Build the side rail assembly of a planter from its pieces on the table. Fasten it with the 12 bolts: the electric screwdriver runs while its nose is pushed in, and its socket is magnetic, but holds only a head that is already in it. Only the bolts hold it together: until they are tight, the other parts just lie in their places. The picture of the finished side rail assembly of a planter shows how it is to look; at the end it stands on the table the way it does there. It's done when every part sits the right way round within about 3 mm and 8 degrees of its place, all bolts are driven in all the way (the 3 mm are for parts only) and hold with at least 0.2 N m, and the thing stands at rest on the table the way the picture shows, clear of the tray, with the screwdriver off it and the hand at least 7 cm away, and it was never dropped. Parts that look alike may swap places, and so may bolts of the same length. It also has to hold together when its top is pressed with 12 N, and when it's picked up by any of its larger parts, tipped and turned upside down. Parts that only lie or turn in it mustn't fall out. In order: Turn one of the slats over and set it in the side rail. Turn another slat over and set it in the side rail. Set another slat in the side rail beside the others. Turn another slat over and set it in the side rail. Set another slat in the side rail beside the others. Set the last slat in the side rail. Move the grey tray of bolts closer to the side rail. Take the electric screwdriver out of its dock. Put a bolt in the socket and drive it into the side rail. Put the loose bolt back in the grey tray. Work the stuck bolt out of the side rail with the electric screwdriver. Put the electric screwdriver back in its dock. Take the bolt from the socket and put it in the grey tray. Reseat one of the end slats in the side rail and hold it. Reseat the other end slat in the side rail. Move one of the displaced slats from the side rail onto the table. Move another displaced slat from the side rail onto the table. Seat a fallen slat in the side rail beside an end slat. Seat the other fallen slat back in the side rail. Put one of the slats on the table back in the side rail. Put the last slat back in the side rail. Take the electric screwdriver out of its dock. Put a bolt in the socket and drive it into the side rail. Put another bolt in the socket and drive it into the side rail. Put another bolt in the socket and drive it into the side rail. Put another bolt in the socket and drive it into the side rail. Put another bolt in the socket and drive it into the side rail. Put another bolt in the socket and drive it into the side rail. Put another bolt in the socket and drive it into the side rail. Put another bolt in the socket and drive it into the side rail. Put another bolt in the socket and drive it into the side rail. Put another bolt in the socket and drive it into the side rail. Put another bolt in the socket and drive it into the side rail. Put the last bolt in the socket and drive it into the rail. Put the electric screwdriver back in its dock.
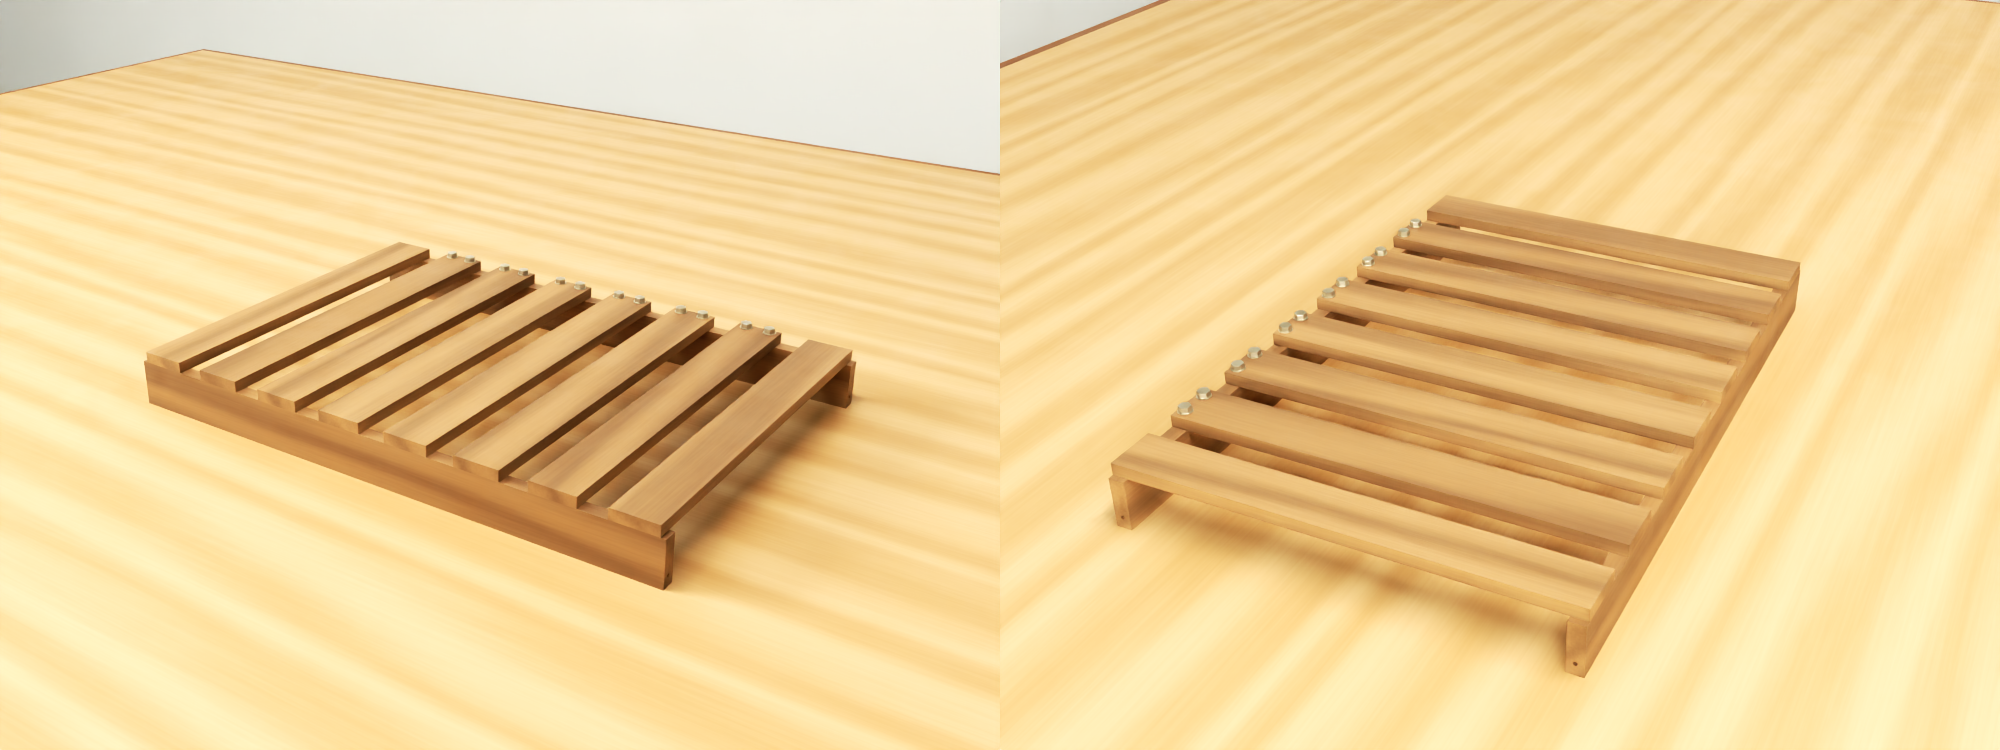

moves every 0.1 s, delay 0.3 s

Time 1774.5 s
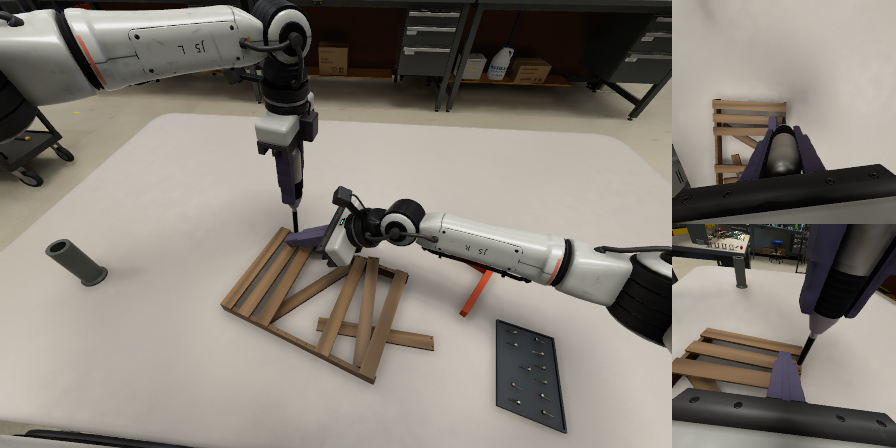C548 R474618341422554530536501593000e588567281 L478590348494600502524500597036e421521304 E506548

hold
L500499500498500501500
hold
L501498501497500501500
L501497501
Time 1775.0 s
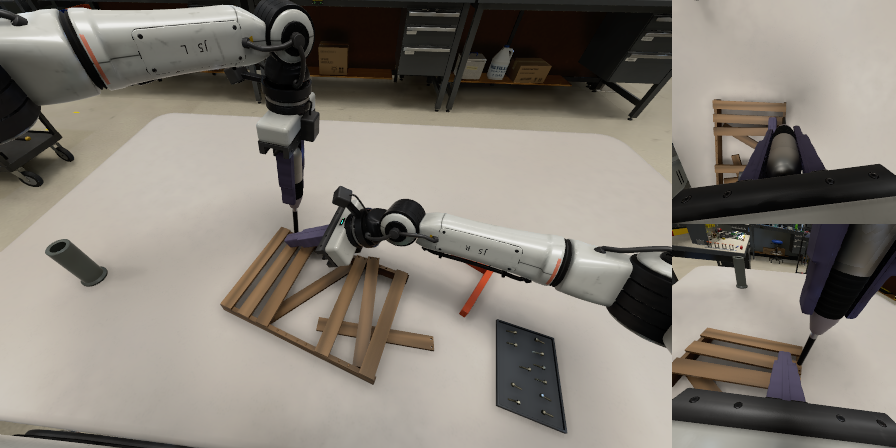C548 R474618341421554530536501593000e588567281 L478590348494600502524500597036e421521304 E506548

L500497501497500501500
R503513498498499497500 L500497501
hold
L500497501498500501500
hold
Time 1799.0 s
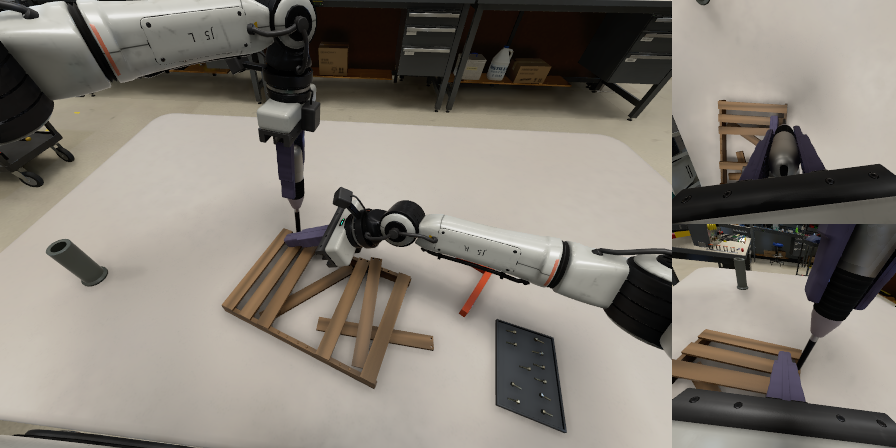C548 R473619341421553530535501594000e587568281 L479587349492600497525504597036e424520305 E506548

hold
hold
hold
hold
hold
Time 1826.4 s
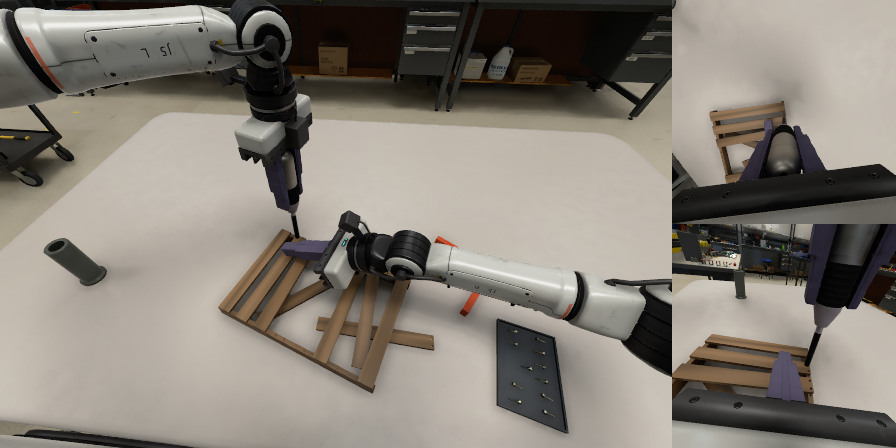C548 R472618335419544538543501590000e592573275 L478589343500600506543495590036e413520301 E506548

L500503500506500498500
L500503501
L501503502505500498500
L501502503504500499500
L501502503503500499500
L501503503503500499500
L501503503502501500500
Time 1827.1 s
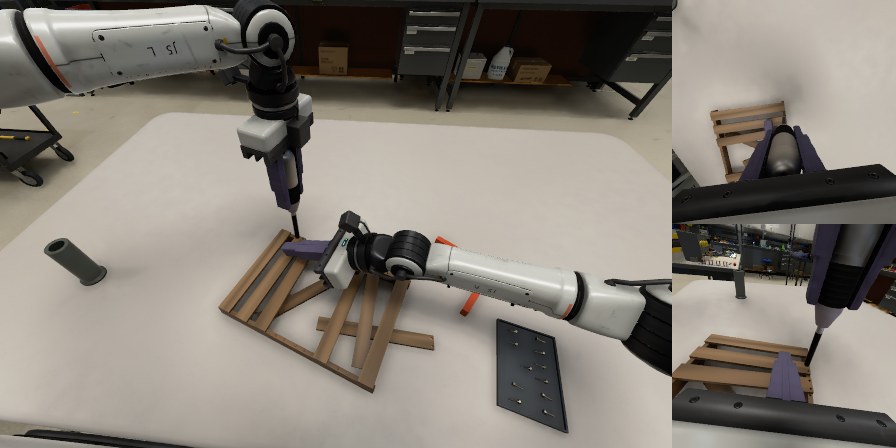C548 R473618335419544538543501590000e592573275 L478589344499600504543497590036e414520302 E506548

L502504504501501500500
L502503504501500500500
L502502504501500500500
L501503505500500500500
L502503504500500501500
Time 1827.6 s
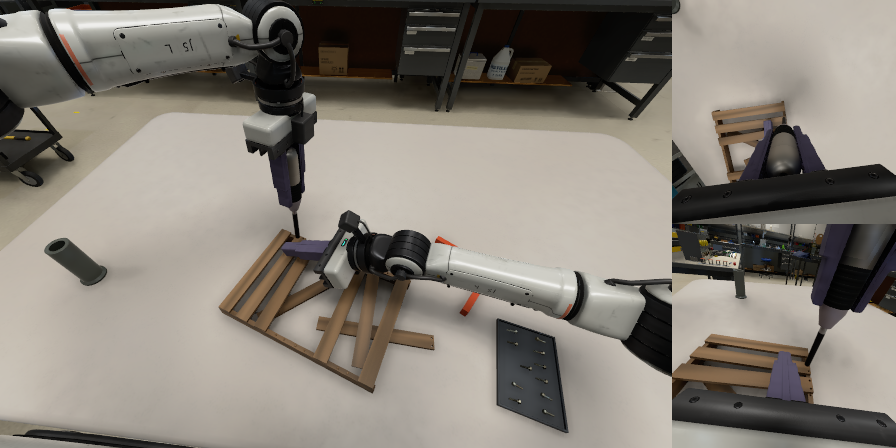C548 R473618335419544538543501590000e592573275 L478590346497600500543501590036e418521303 E506548

L502502505499500501500
L501502505499500501500
L501502505
L501504504500500501500
L501503504
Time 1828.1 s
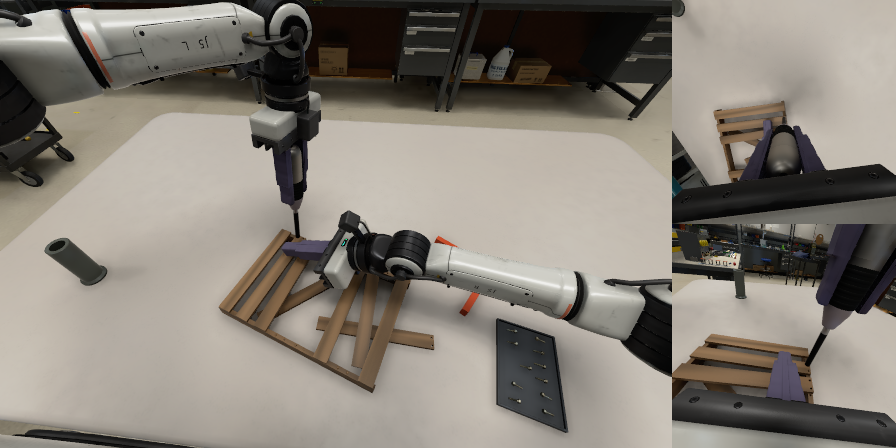C548 R473618335419544538543501590000e592573275 L479589347495600496543505590036e422521305 E506548

L500503503501500500500
hold
L500502503
hold
hold
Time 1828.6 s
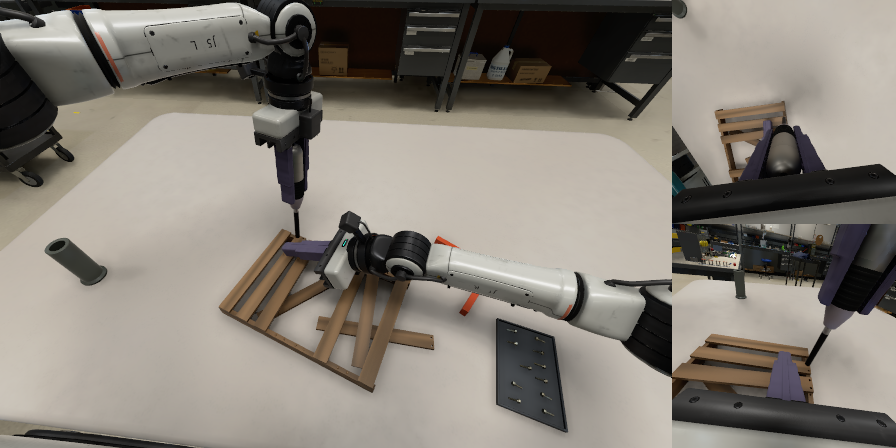C548 R473618335419544538543501590000e592574275 L479590348495600495543507590036e424522305 E506548

L500504503
hold
L500502503
hold
hold
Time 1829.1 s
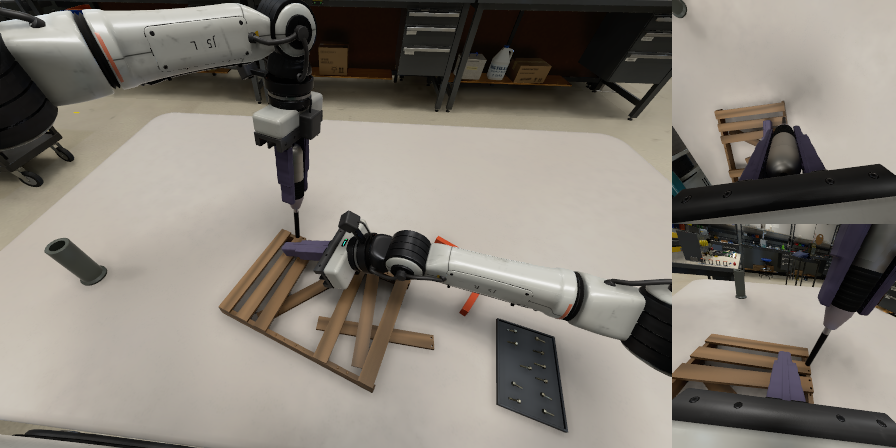C548 R473618335419544538543501590000e592573275 L479590347494600495543507590036e424522305 E506548

hold
hold
hold
hold
L500502503
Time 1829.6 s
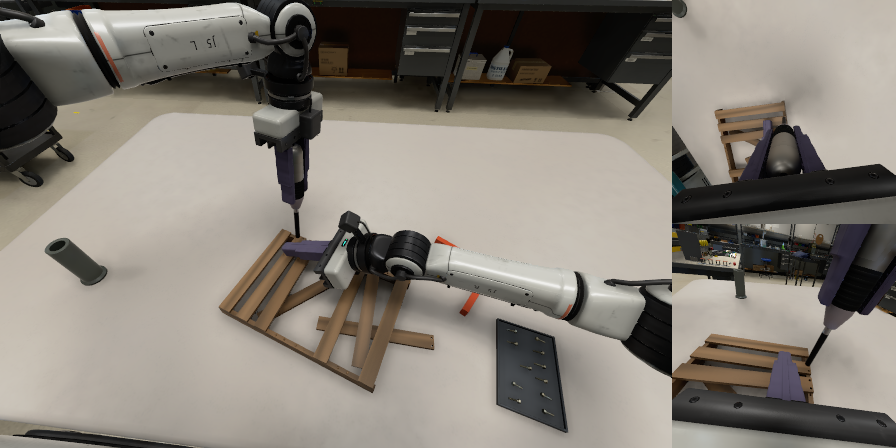C548 R473618335419544538543501590000e592574275 L480590347494600495543507590036e424522305 E506548

hold
L499503503
hold
R505524498 L500502503
R504522498497500495500 L500502504
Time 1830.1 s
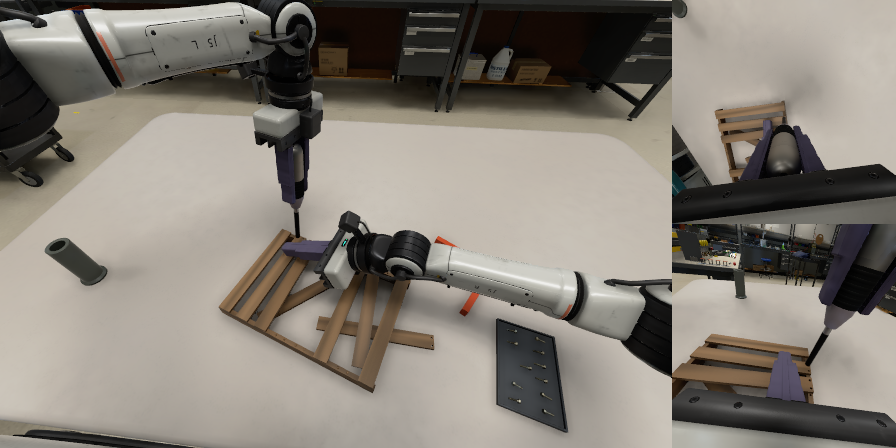C548 R473618335419544538543501590000e592574275 L480590347495600495543507590036e425522305 E506548

R503517499 L500502504
R502512500497500496500 L500503503
R502506500498500498500 L500502503
R501501500499500499500
R499495496500500499500
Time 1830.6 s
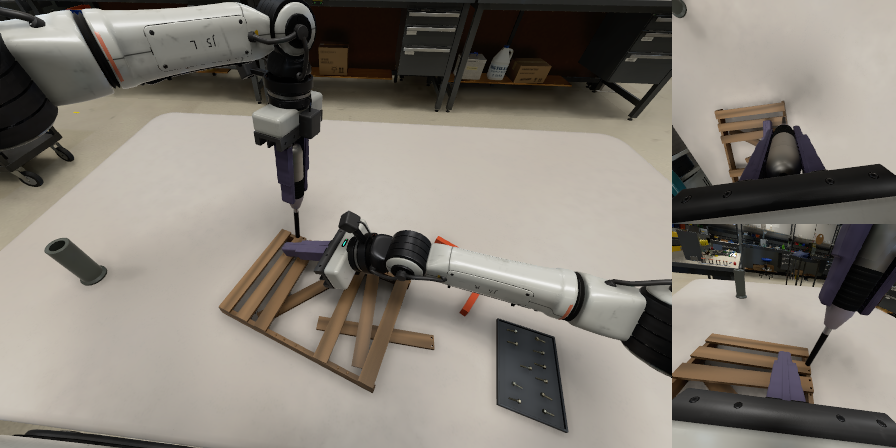C548 R473618335419545538543501590000e592574275 L479590348495600494543508590035e424522305 E506548

R497491489500500500500
R497490482
R496491478e503508491
R496491477
R497490476
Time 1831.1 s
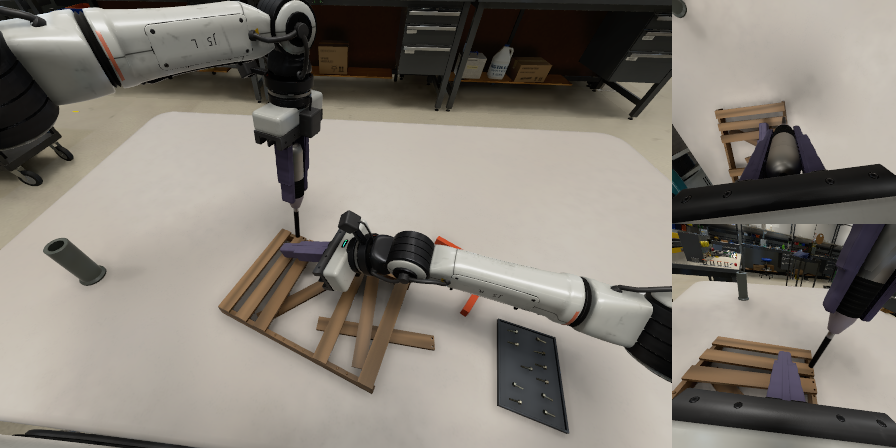C548 R473615332419545538543501590000e593575273 L480590347495600494543508590036e425521305 E506548

R498491478
R498493484
R498497491
R499499496
hold
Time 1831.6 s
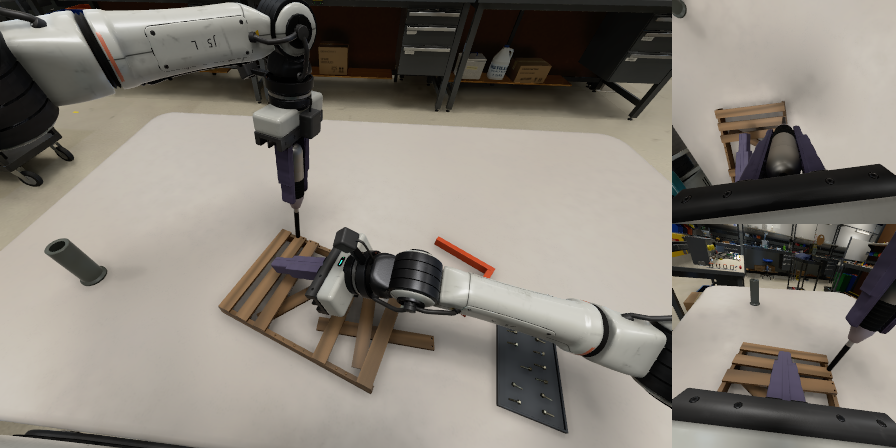C548 R471610320419545538543501590000e595580268 L480590347495600494543507590035e424522305 E506548

hold
hold
R500500500
hold
hold
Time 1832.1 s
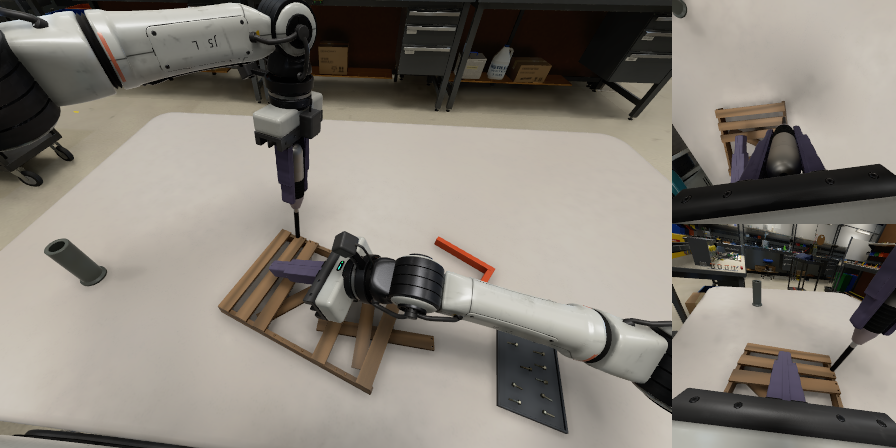C548 R471609317419545538543502590000e595581267 L479590347494600494543508590036e425522305 E506548

hold
L500501500
L499502499
L499502497
L498502496
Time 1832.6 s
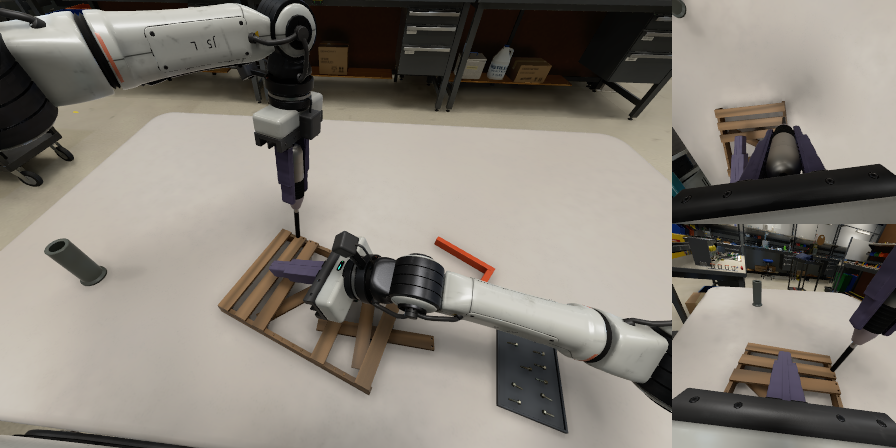C548 R471609317419545538543501590000e595581267 L480590347494600495543507590036e424522305 E506548

L497502494
L496502491
L496502489
L495503488
L496502489
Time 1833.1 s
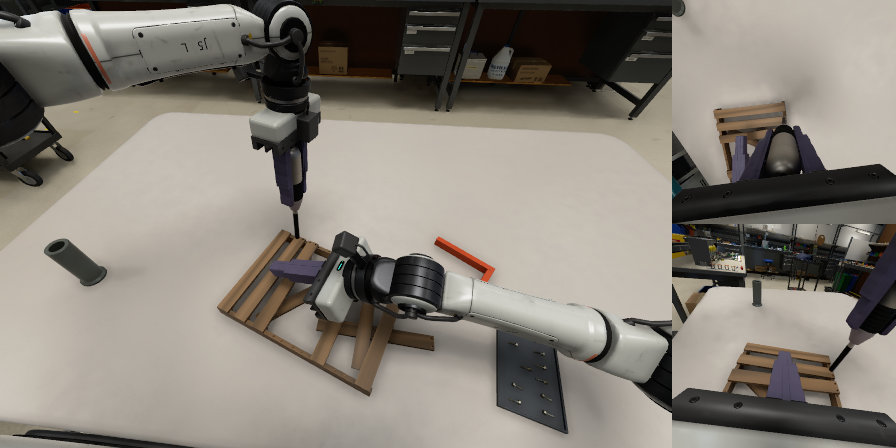C548 R471609317419545538543502590000e595581267 L479590346496600497543504590036e422521304 E506548

L495502487
L495501488
L495502488
L495502489
L495502489
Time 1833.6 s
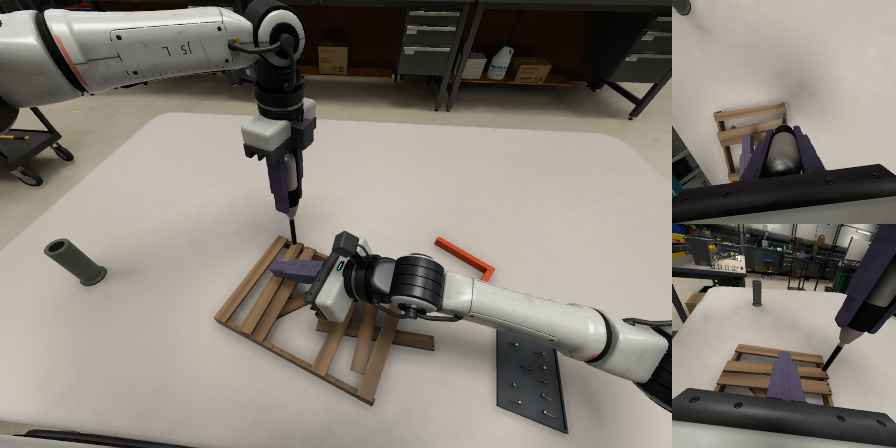C548 R471609317419545538543502590000e595581267 L477590341495600498543504590036e417521303 E506548

L496501489
L498502492
L498500493
L498501494
L497502498
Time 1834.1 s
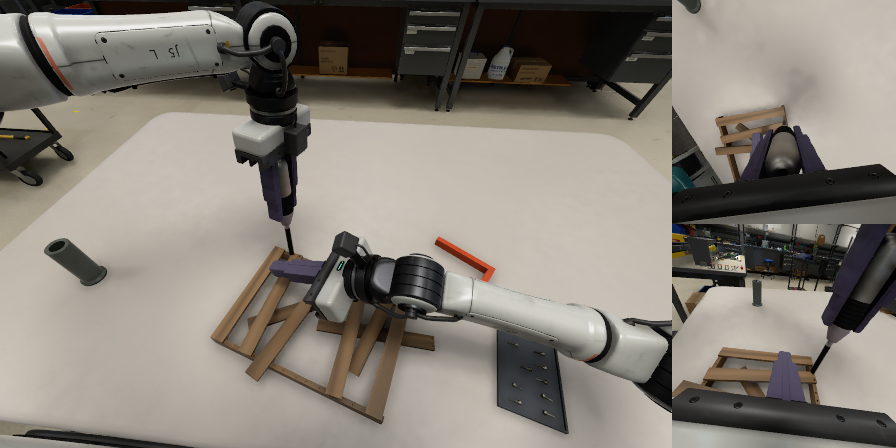C548 R471609317419545538543502590000e595581267 L475590336494600494543508590036e415521302 E506548

L499499498
hold
hold
hold
hold
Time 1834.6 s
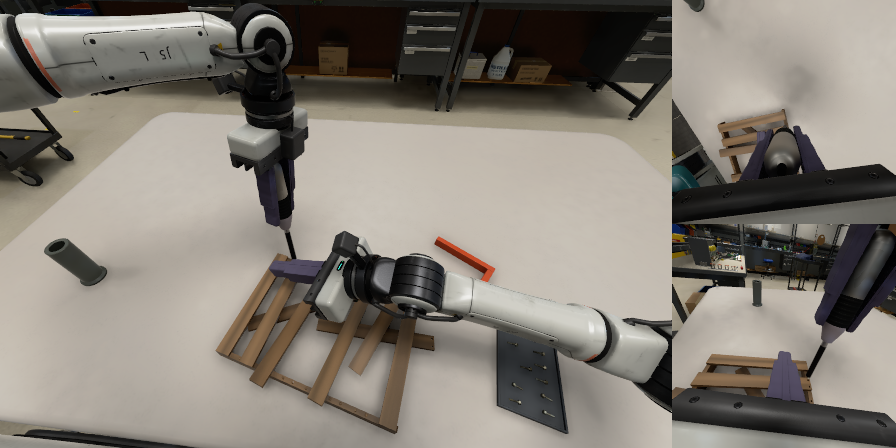C548 R471609317419545538543501590000e595581267 L474590333494600494543508590036e413521301 E506548

hold
hold
hold
hold
hold
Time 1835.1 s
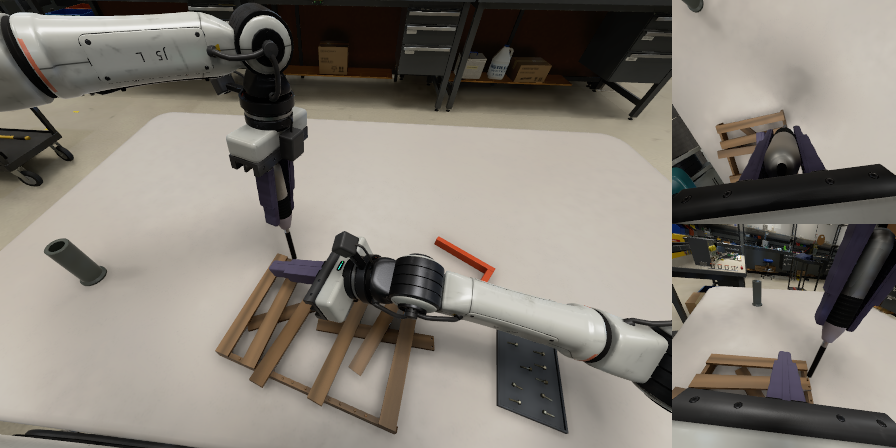C548 R471609317419545538543502590000e595581267 L474590334495600496543506590036e412520301 E506548

hold
hold
hold
hold
hold
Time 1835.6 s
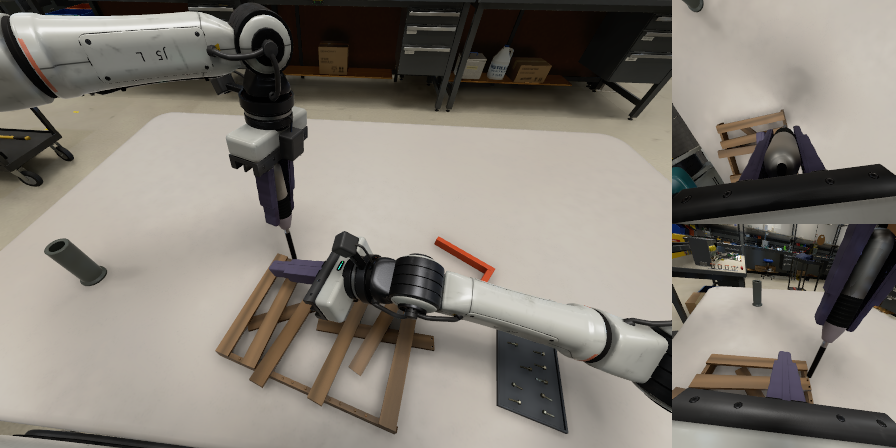C548 R471609317419545538543502590000e595581267 L474590334495600495543507590036e412521301 E506548

hold
hold
hold
hold
hold
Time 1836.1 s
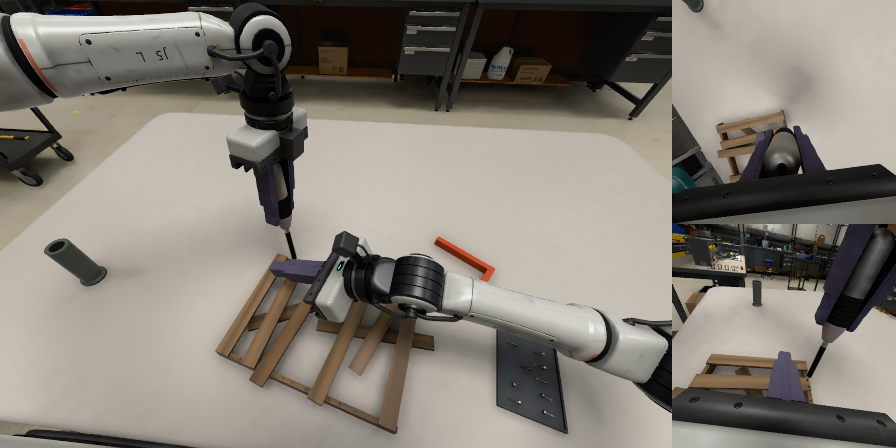C548 R471609317419545538543501590000e595581267 L474590334495600496543506590036e412520301 E506548

hold
hold
hold
hold
hold
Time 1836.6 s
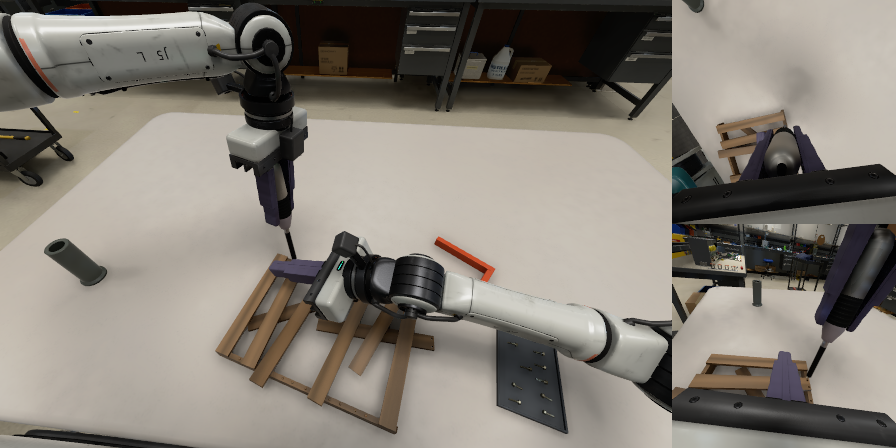C548 R471609317419545538543502590000e595581267 L474590334494600495543507590036e412520301 E506548

hold
hold
hold
hold
hold
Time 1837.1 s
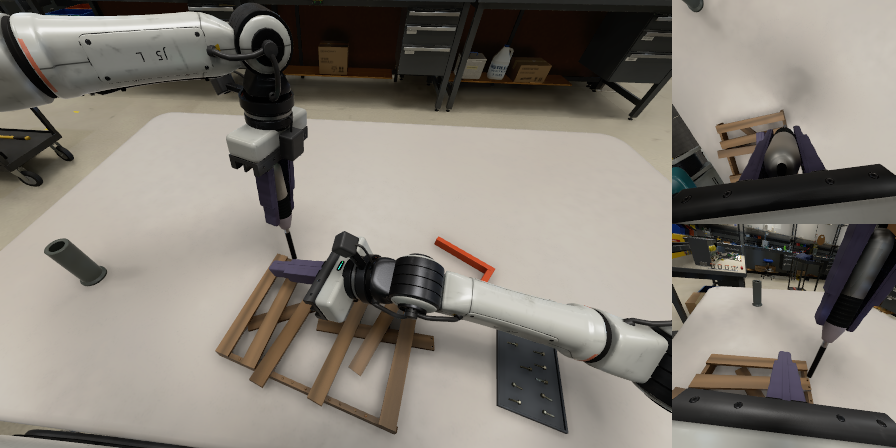C548 R471609317419545538543502590000e595581267 L474590334495600495543507590036e412521301 E506548

L501502501
L500501501
hold
hold
hold
